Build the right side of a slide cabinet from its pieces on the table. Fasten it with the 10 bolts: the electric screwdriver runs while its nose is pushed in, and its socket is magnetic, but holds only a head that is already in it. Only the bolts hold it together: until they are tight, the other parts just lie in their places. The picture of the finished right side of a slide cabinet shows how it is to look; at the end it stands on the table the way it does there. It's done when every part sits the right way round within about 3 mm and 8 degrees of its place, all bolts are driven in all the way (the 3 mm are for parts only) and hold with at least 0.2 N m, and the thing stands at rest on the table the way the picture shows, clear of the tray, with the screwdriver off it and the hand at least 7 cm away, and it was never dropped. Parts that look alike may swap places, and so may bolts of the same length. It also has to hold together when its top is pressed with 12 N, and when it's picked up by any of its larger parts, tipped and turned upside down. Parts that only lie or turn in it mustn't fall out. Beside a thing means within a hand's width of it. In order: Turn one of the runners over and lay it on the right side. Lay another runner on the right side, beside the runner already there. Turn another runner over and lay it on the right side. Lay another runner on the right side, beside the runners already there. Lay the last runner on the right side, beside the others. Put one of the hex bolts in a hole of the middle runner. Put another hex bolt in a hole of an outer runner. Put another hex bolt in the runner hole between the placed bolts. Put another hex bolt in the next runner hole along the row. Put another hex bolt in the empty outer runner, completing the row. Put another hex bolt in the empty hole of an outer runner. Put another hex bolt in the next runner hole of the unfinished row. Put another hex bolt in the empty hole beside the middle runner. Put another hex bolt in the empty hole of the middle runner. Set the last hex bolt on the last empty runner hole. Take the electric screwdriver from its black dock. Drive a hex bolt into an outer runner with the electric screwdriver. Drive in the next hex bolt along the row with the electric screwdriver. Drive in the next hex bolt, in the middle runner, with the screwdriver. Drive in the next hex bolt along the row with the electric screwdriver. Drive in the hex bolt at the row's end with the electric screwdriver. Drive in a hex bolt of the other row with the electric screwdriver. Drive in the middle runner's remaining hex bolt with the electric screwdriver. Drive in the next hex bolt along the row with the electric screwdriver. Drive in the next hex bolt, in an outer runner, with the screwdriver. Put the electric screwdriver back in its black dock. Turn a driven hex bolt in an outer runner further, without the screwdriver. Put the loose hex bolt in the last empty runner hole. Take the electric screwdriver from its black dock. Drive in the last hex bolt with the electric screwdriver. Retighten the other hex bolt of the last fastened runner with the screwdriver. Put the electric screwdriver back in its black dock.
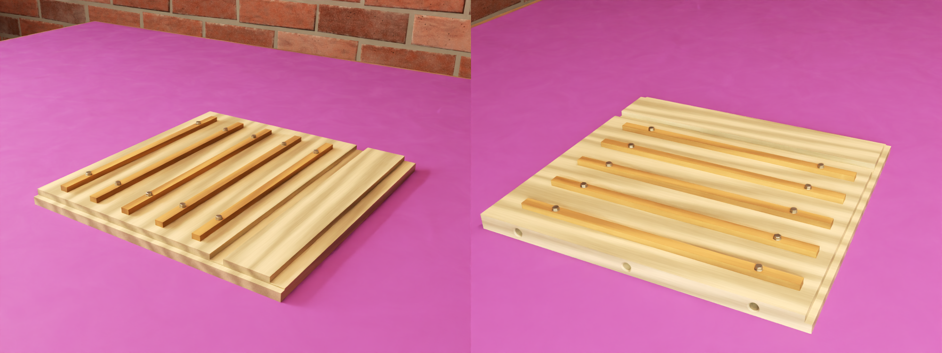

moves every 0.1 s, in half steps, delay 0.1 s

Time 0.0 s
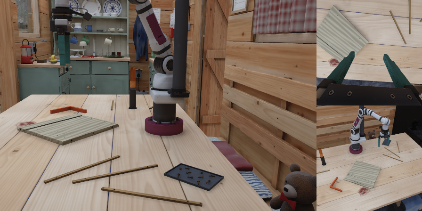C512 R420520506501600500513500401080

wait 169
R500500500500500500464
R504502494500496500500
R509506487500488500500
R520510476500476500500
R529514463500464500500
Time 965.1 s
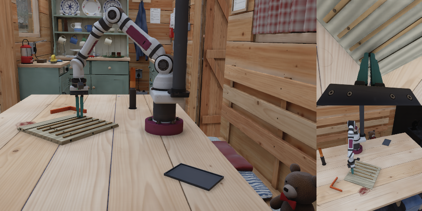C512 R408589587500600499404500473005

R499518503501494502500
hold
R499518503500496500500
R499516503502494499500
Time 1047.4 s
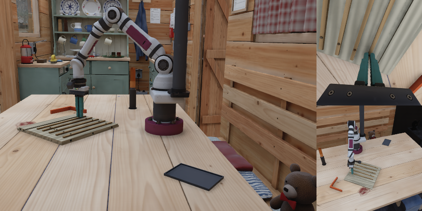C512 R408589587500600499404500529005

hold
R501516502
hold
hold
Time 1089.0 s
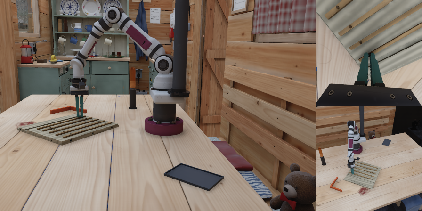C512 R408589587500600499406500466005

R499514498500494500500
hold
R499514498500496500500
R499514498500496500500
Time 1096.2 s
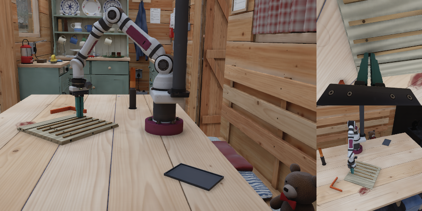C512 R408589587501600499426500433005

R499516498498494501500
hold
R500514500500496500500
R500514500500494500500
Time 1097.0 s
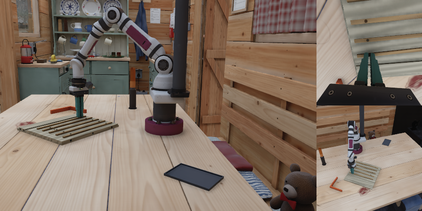C512 R408589587501600499430500429005

hold
R501516497500494500500
hold
R499516498497496499500
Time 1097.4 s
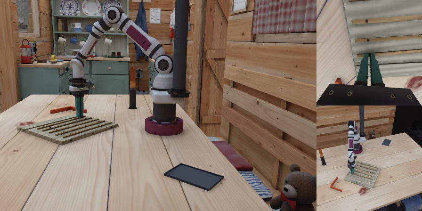C512 R408589587501600500432500427005

R499516498497496499500
R499516498500494500500
R499516498500494500500
hold
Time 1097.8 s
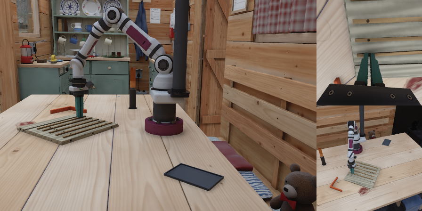C512 R408589587501600499434500425005

R499516498498496501500
R499516498498494501500
hold
R499516498500496500500
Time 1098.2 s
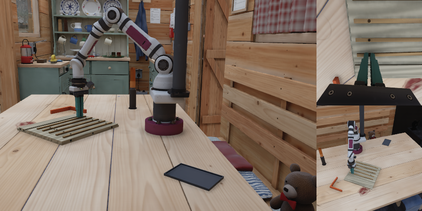C512 R408589587501600499437500423005

R499516498500496500500
R499516498500494500500
hold
R499516498498494501500
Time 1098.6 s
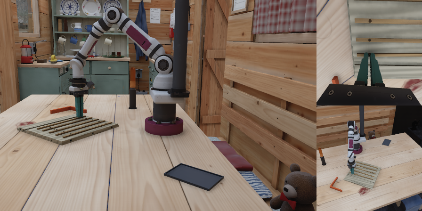C512 R408589587501600499438500421005

hold
R501516497500496500500
R501516497500496500500
R501516497500494500500
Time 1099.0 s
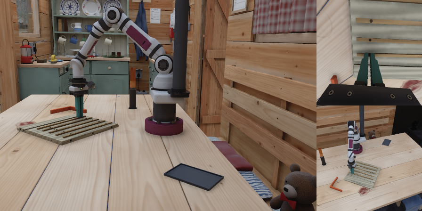C512 R408589587501600499441500419005

hold
R502516499500496500500
R501516497498496501500
R501516497498494501500
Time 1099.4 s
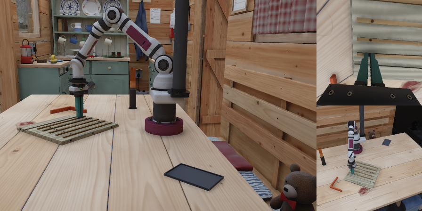C512 R408589587501600499443500418005

hold
R501516497500496500500
R502516499500496500500
R502516499500494500500
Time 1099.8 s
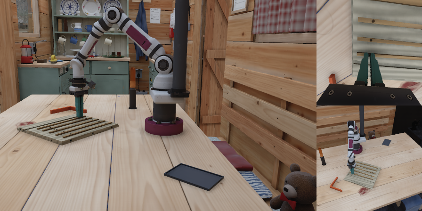C512 R408589587501600499445500416005

hold
R501516497499496498500
R501516497499494498500
hold
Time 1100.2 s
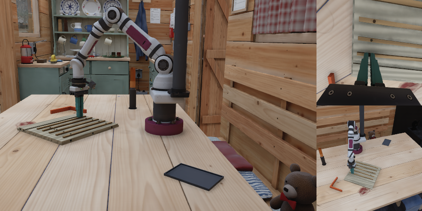C512 R408589587501600499447500415005

R502516499500496500500
R502518499500496500500
R501518497500494500500
hold
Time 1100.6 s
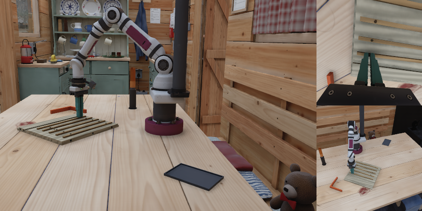C512 R408589587501600500450500413005

R501516497498496501500
R501516497498496501500
R501516497500494500500
hold
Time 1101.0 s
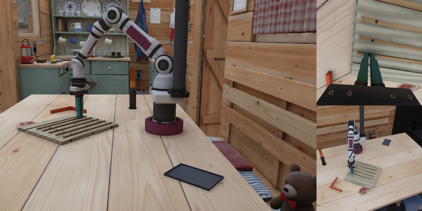C512 R408589587501600499452500412005

R501516497499496498500
R502516499497496499500
R502516499497496499500
R502516499500496500500
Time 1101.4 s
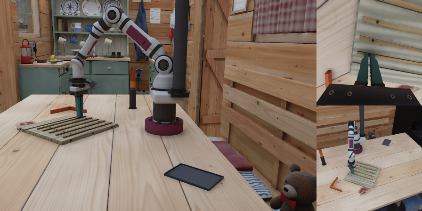C512 R408589587501600500455500411005

R502516499500494500500
hold
R502516499500496500500
R502516499500496500500
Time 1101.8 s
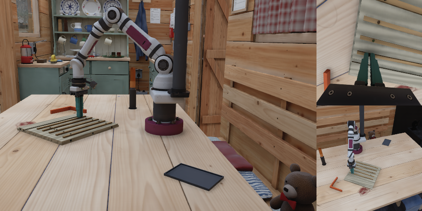C512 R408589587501600499458500409005

R502516499499494498500
hold
R502516499500496500500
R502514499500496500500
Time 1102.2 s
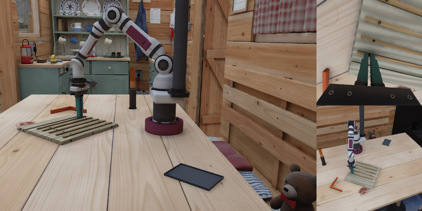C512 R408589587501600499460500408005

R502514499500496500500
R500514500500496500500
R500514500500494500500
hold
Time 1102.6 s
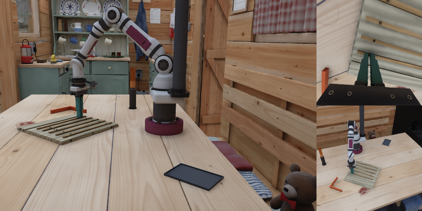C512 R408589587501600499462500407005

R500514500500496500500
R499514498500496500500
R501514497500494500500
hold
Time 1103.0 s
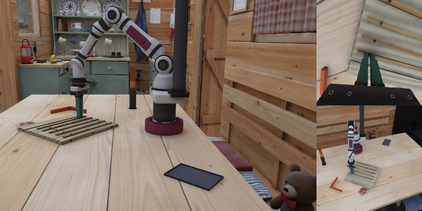C512 R408589588501600499465500406005

hold
hold
hold
hold
